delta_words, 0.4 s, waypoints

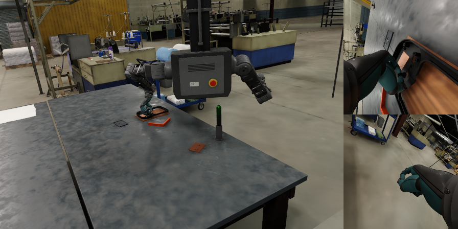R 669 707 2134, 2 100 8, 24 -8 97, 0, tips 33 78 94, 28 110 122, 6 40 64, -10 38 59. L -250 748 1976, 35 86 -38, 87 -15 46, 3, tips 16 -33 106, 19 -58 107, 7 -44 66, -10 -42 58. Base. Camera 772, -3 36 93, 100 8 0

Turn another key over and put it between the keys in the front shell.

R right 0t500500500i500500500m500500500r500501500 L right 1 up 17 near 1 tipaway 0t500500500i499499500m500500500r500500500 B500500500
